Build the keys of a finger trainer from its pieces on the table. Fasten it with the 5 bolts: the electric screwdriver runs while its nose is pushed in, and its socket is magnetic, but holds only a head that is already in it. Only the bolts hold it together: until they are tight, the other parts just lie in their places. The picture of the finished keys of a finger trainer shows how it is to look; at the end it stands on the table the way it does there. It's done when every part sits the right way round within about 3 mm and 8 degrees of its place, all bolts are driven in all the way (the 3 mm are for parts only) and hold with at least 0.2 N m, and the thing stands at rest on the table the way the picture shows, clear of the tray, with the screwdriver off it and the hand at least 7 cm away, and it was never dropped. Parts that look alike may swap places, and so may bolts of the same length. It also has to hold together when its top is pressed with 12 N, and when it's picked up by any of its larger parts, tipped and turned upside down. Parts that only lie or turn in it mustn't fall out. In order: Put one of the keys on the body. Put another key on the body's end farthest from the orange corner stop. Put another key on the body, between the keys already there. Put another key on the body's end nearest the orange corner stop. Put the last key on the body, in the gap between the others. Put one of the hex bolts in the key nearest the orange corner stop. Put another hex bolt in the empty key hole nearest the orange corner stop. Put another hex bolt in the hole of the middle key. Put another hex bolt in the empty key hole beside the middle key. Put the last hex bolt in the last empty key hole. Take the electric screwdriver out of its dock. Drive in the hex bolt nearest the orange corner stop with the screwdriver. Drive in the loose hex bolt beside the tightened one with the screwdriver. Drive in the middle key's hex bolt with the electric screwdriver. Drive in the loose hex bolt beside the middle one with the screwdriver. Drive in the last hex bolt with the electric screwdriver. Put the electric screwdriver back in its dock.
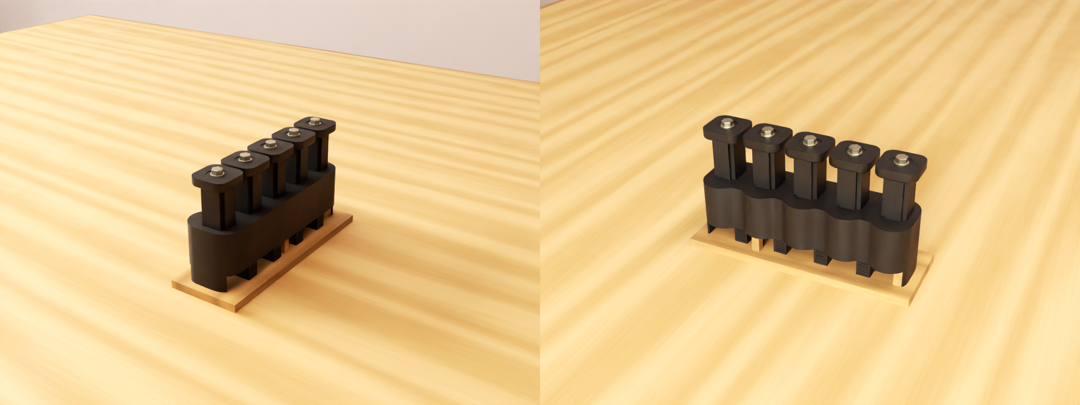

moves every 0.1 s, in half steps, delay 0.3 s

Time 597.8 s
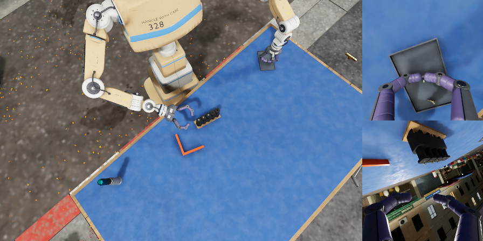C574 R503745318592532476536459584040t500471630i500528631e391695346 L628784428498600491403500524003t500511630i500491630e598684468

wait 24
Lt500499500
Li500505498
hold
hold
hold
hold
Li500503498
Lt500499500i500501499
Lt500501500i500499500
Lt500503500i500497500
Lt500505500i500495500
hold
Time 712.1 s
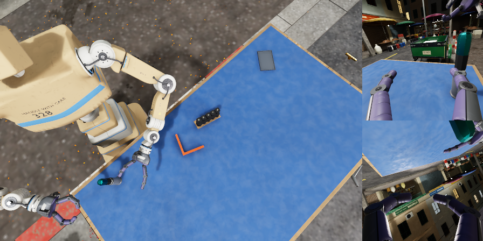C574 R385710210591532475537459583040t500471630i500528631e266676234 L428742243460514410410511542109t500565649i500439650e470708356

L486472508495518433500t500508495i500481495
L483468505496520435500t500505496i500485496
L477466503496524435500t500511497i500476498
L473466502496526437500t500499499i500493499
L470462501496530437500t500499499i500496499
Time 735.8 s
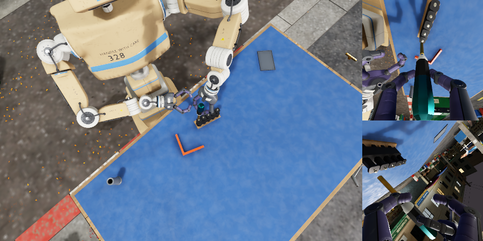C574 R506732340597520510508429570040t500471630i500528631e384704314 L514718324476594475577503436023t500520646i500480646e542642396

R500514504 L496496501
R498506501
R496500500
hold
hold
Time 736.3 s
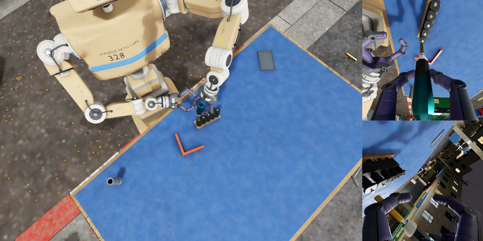C574 R509740344597519514505426567040t500471630i500528631e389710321 L514718324476594475577502436023t500520646i500480646e542642395

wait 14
L498496501500502500500
hold
hold
L496494501
hold
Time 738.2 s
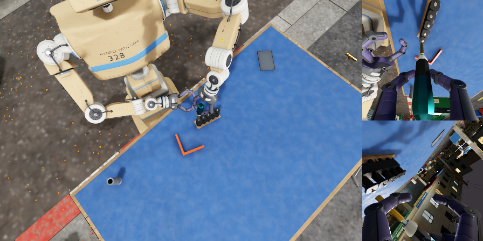C574 R509740344597519514505426567040t500471630i500528631e389710321 L514718324476594475576503436023t500520646i500480646e542642395

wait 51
Lt500474488
hold
hold
hold
hold
hold
hold
hold
hold
hold
hold
hold
hold
hold
hold
hold
hold
hold
hold
hold
hold
L496498501
L490506496
L484514493
L487514494
L495510498
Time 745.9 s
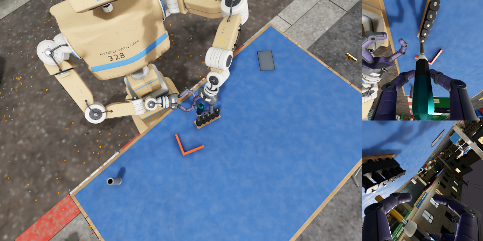C574 R509740344597519514505426567040t500471630i500528631e389710321 L514719324476594475576503435023t500520646i500480646e542642395

L499506503
L500502504
L501498504
L501496504
L501496504
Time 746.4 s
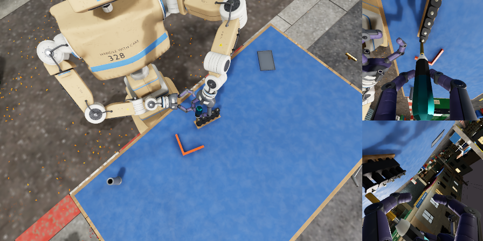C574 R509741344597519514505426567040t500471630i500528631e389710321 L512723323476594475576503435023t500520646i500480646e541645393

L501496504i500537480
hold
L499494503
hold
L496490501
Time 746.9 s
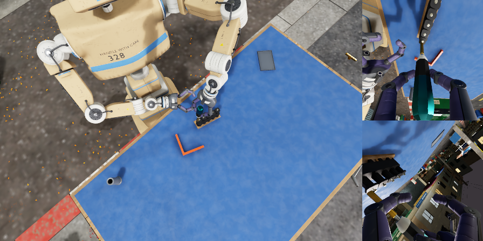C574 R509740344597519514505426567040t500471630i500528631e389710321 L513723323476594475576503435023t500520646i500480646e542645394

L494484502
L494480500
L496480501
L500482500
L503486501
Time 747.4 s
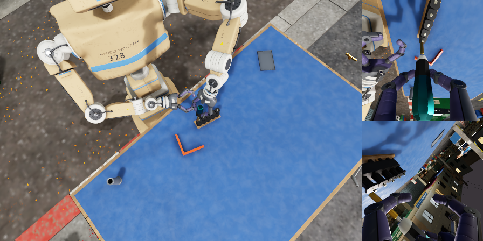C574 R509740344597519514505426567040t500471630i500528631e389710321 L513722323476594475576503435023t500520646i500480646e542644394

L501490502
hold
hold
L498496501
hold
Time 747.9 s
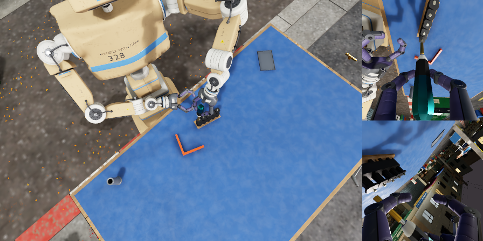C574 R509741344597519514505426567040t500471630i500528631e389710321 L514719323476594475576503435023t500520646i500480646e542643394

hold
hold
hold
hold
hold
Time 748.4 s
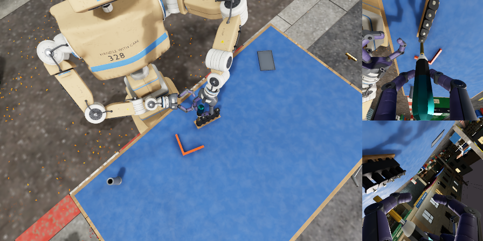C574 R509740344597519514505426567040t500471630i500528631e389710321 L514719323476594475576503435023t500520646i500480646e542643394

hold
hold
hold
hold
hold
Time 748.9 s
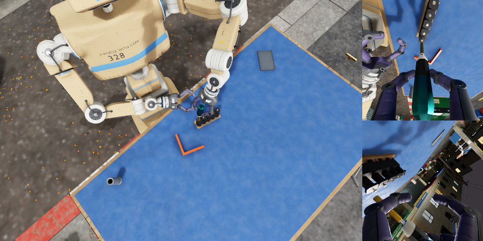C574 R509740344597519514505426567040t500471630i500528631e389710321 L514719323476594475576503435023t500520646i500480646e542643394

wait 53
L503498503
L510500504
L514502503
L514502503
L514500503
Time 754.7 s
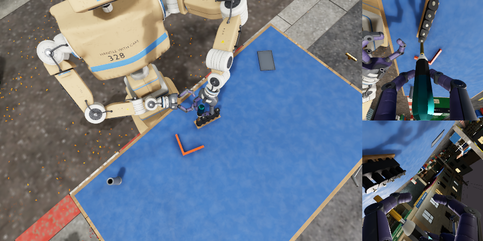C574 R509740344597519514505426567040t500471630i500528631e389710321 L515720323476594475576503435023t500520646i500480646e542643394

L512500504
L505504502
L499508503
L496506501
L496502501
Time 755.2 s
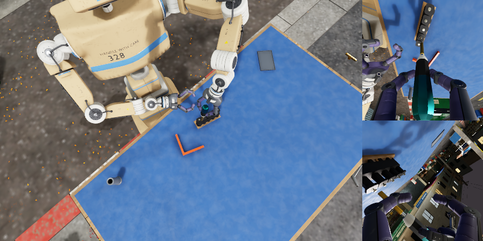C574 R509740344597519514505426567040t500471630i500528631e389710321 L519721323476594475576503435023t500520646i500480646e543644395

L494498502
L491498504
L491496504
L491496504
hold
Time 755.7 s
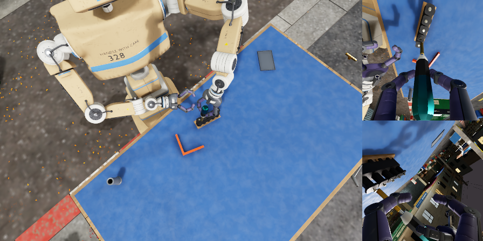C574 R509741344597519514505426567040t500471630i500528631e389710321 L519723323476594475576503435023t500520646i500480646e543645395

L494494502
L496492501
L498490501
L498486501
L496482500
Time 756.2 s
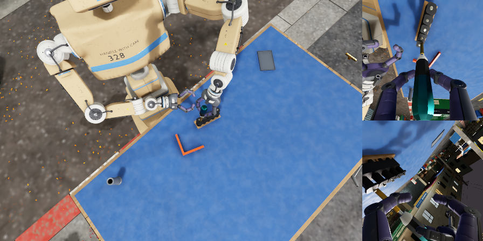C574 R509741344597519514505426567040t500471630i500528631e389710321 L518723324476594475576503435023t500520646i500480646e543645395

L489480500
L483482500
L478486500
L478488498
hold
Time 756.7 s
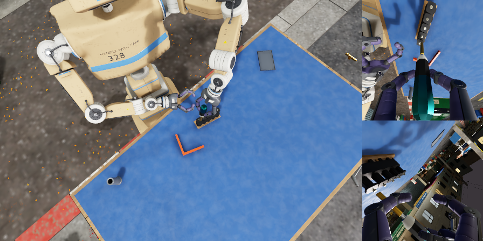C574 R509740344597519514505426567040t500471630i500528631e389710321 L517720323476594475576503435023t500520646i500480646e543644395

hold
hold
hold
hold
hold
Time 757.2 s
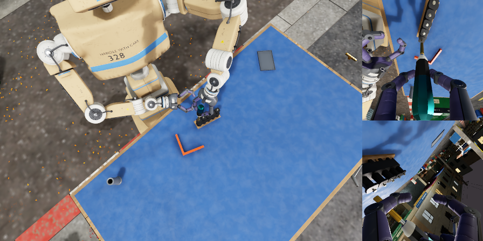C574 R509740344597519514505426567040t500471630i500528631e389710321 L514719323476594475576502435023t500520646i500480646e542643394

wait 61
L500494506
L504496509
L504504509
L501512508
L498510507
L497502503
L496500501
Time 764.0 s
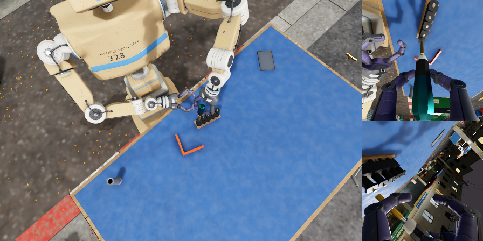C574 R509740344597519514505426567040t500471630i500528631e389710321 L515720324476594475576502435023t500520646i500480646e543644395

L496500501
hold
hold
hold
hold
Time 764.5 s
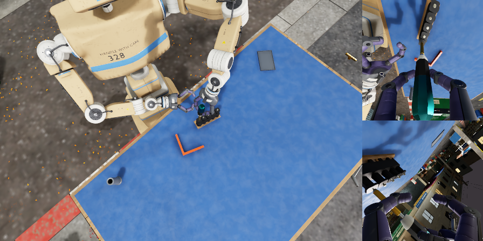C574 R509740344597519514505426567040t500471630i500528631e389710321 L515722324476594475576503435023t500520646i500480646e543645395

hold
hold
hold
hold
hold
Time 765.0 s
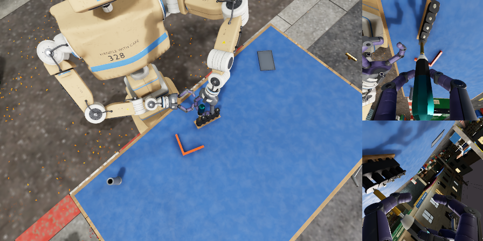C574 R509741344597519514505426567040t500471630i500528631e389710321 L515722325476594475576503435023t500520646i500480646e543645396

hold
hold
hold
hold
hold
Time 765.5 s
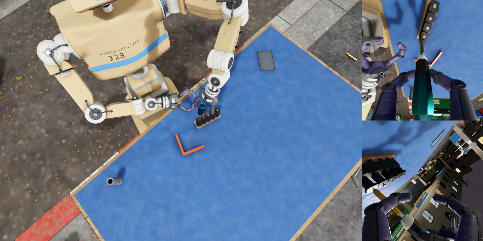C574 R509740344597519514505426567040t500471630i500528631e389710321 L515722325476594475576503435023t500520646i500480646e543645396

hold
hold
hold
hold
hold
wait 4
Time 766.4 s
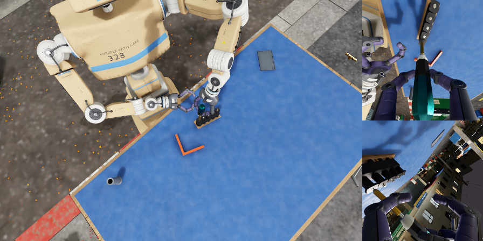C574 R509740344597519514505426567040t500471630i500528631e389710321 L515722325476594475576503435023t500520646i500480646e543645396

hold
hold
hold
hold
hold
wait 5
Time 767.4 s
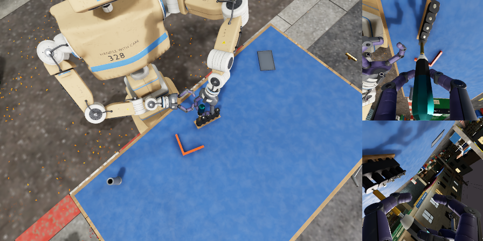C574 R509740344597519514505426567040t500471630i500528631e389710321 L515722325476594475576503435023t500520646i500480646e543645395

hold
hold
hold
hold
hold
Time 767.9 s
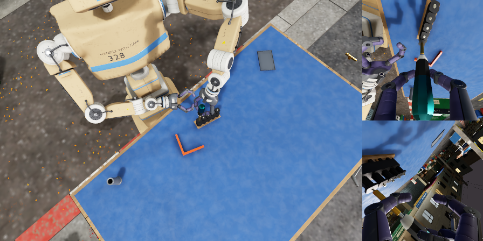C574 R509740344597519514505426567040t500471630i500528631e389710321 L515722325476594475576503435023t500520646i500480646e543645395

hold
hold
hold
hold
hold
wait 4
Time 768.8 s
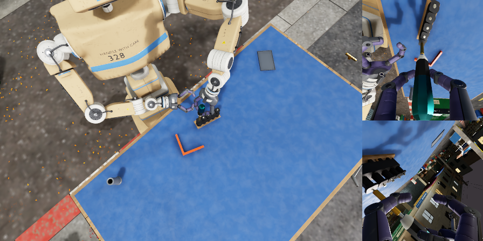C574 R509740344597519514505426567040t500471630i500528631e389710321 L515722325476594475576503435023t500520646i500480646e543645395

hold
hold
hold
hold
hold
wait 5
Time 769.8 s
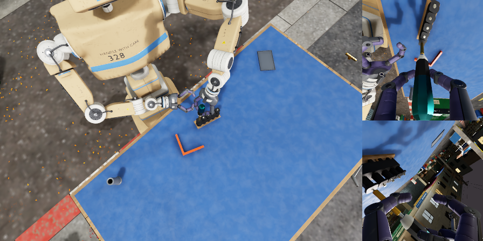C574 R509740344597519514505426567040t500471630i500528631e389710321 L515722325476594475576503435023t500520646i500480646e543645395

hold
L498498501
L498502501
L497502503
L497502503
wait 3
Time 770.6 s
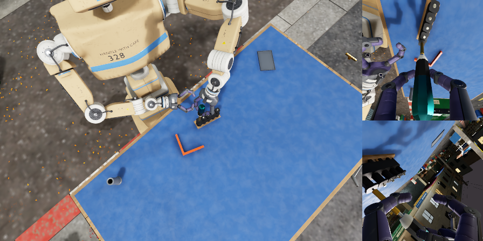C574 R509740344597519514505426567040t500471630i500528631e389710321 L515723325476594475576502435023t500519646i500480646e543645395

hold
hold
hold
hold
hold
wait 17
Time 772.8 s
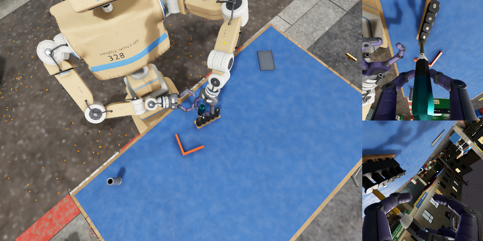C574 R509740344597519514505426567040t500471630i500528631e389710321 L515723324476594475576502435023t500519646i500480646e543646395

hold
hold
hold
hold
hold
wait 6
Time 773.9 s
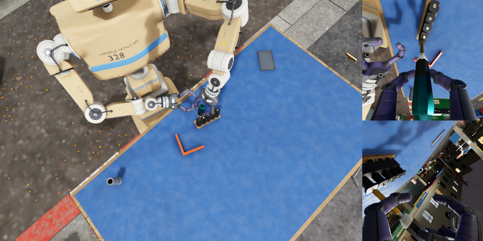C574 R509740344597519514505426567040t500471630i500528631e389710321 L515723324476594475576502435023t500519646i500480646e543646395

hold
hold
hold
hold
hold
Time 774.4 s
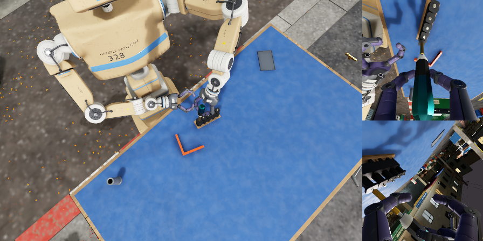C574 R509740344597519514505426567040t500471630i500528631e389710321 L515723324476594475576502435023t500519646i500480646e543646395

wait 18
L497504503
L497506503
L497506503
L497508503
hold
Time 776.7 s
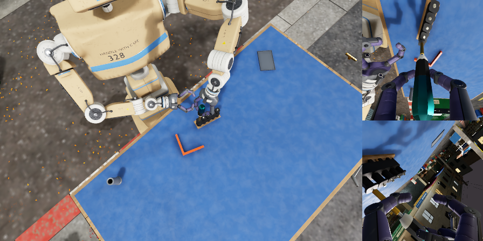C574 R509740344597519514505426567040t500471630i500528631e389710321 L516723324476594475576502435023t500519646i500480646e543646395

hold
L497506503
hold
hold
L496506501
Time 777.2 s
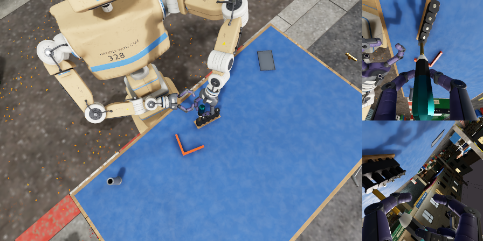C574 R509740344597519514505426567040t500471630i500528631e389710321 L516724325476594475576502435023t500519645i500480646e544646395

hold
L497506503
hold
L497506503
L497508503
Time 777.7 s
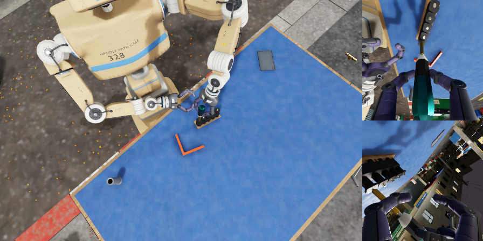C574 R509740344597519514505426567040t500471630i500528631e389710321 L515724324476594475576502435023t500519645i500480646e543646395

L497510503
L497510503e498502494
L497512503
L495514504
Lt500474488
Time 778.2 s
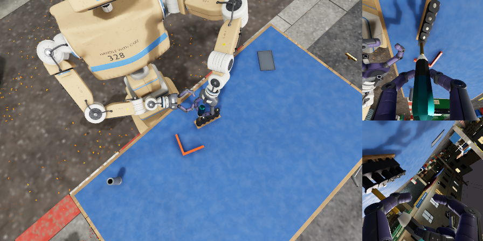C574 R509740344597519514505426567040t500471630i500528631e389710321 L516725324476594475576502435023t500519645i500480646e544647395

L498516505i500536481
L498518505
L498518505i500537481
L498520505
L500518504
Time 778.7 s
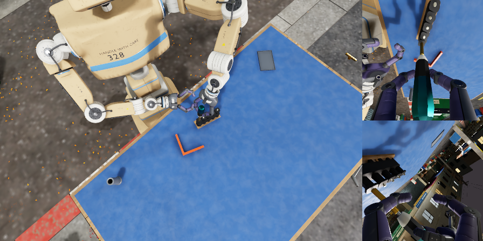C574 R508740344597519514505426567040t500471630i500528631e389710321 L515725324476593474576502435022t500519645i500480646e544646395

hold
hold
L498518505
hold
hold
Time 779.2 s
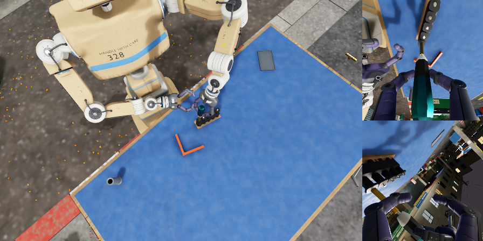C574 R508740344597519514505426567040t500471630i500528631e389710321 L515726324475593474576502435022t500519645i500480645e544647395

hold
hold
hold
hold
hold
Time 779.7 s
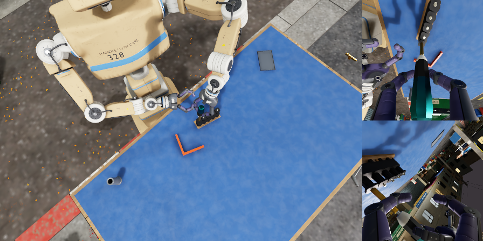C574 R508740344597519514505426567040t500471630i500528631e389710321 L515726324475593474576502436022t500518645i500479646e544647395

hold
hold
hold
hold
hold
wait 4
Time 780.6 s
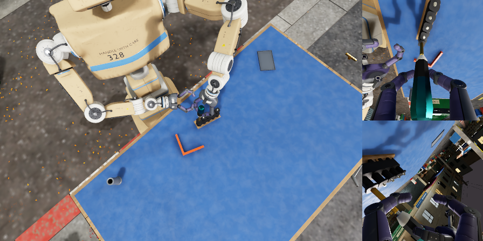C574 R508740344597519514505426567040t500471630i500528631e389710321 L515726324475593474576502435022t500518645i500479645e544647395

hold
hold
hold
hold
hold
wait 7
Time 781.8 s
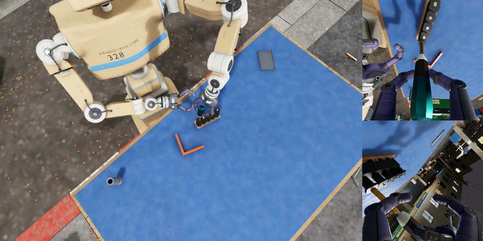C574 R508740344597519514505426567040t500471630i500528631e389710321 L515726324475593474576502435022t500518645i500479645e544647395

hold
hold
hold
hold
hold
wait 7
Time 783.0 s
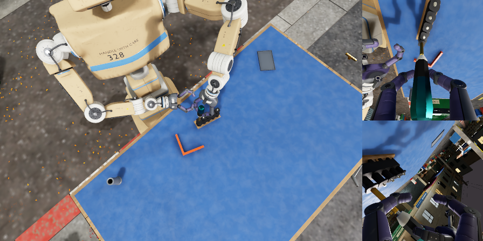C574 R508740344597519514505426567040t500471630i500528631e389710321 L515726324475593474576502435022t500518645i500479646e544647395

hold
hold
hold
hold
hold
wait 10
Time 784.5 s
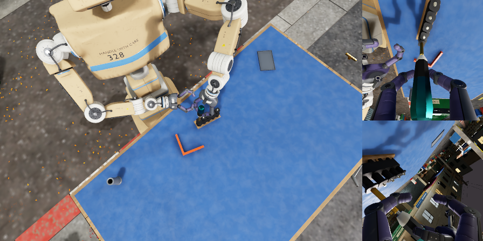C574 R508740344597519514505426567040t500471630i500528631e389710321 L515726324475593474576502435022t500518645i500479646e544647395

hold
hold
hold
hold
hold
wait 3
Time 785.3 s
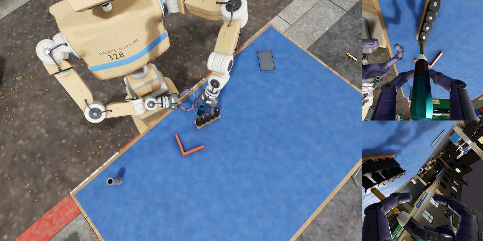C574 R508740344597519514505426567040t500471630i500528631e389710321 L515726324475593474576502435022t500518645i500479646e544647395

hold
hold
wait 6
L501516508500500500500
L508514514495498504500
L518514519492498512500
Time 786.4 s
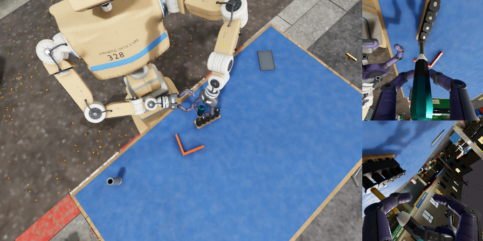C574 R508740344597519514505426567040t500471630i500528631e389710321 L515726324475593474576502435022t500518645i500479646e544647395

L527516524488500520500
L532518526486500525500
L537522528487500527500
L540524529487500527500
L537524528488500524500
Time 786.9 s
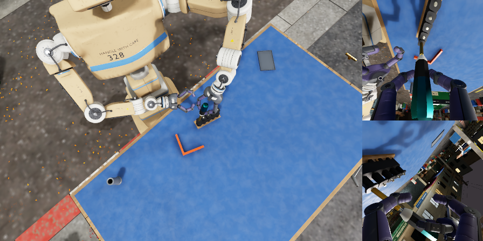C574 R508740344597519514505426567040t500471630i500528631e389710321 L519726327465588466576505435023t500518645i500479646e549650403

L529518523490500519500
L517506517496500510500
L507492508
L497478503501500497500i500537481
L485470495504500490500
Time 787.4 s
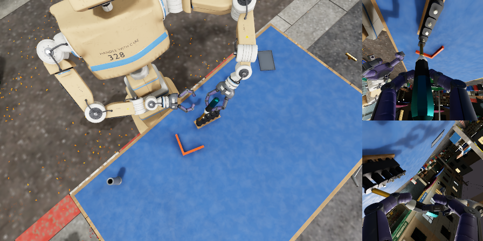C574 R509741344597519514505426567040t500471630i500528631e389710321 L528729332448574458574514434023t500519645i500479646e556660417

L474468489510500481500
L465472482515500473500
L461478479517500467500e468448435
L459482478517500467500
L460482481516500470500
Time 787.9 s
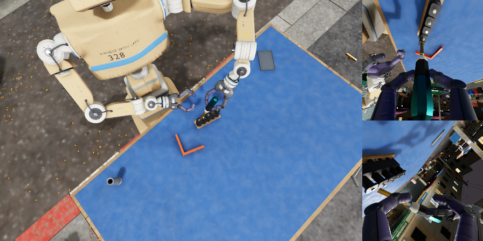C574 R509740344597519514505426567040t500471630i500528631e388710321 L527724331455580461575511435023t500519645i500479646e555656416

L469486487511500478500
L483496494506500489500
R499498503
hold
L496496501
